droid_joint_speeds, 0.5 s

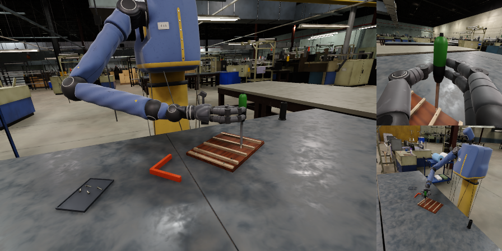R joints 33 37 -69 100 5 9 134, 764 93 196, 49 87 1, 87 -49 0, 23, tips 0 -23 176, 15 22 178, -15 22 178. Torso joints 847. Base. Camera 1343 -292 374, -91 27 -31, 30 95 -6

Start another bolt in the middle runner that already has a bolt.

[-0.01, -0.01, 0.00, -0.03, 0.00, 0.02, -0.01, 0.95, 0.000, 0.000, 0.000, 0.000, 0.000, 0.000, 0.000, 0.000, 0.000, 0.000, 0.000, 0.000, 0.000]
